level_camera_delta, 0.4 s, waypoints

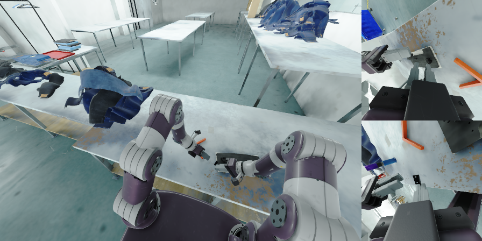R 212 684 293, -63 70 32, 59 71 -38, 0. L 151 665 351, 70 69 -16, -44 60 67, 18. Base. Camera 835, 0 71 70, 100 0 0

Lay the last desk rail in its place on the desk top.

R523519511491488480500 L408523523537540509514 B500500500
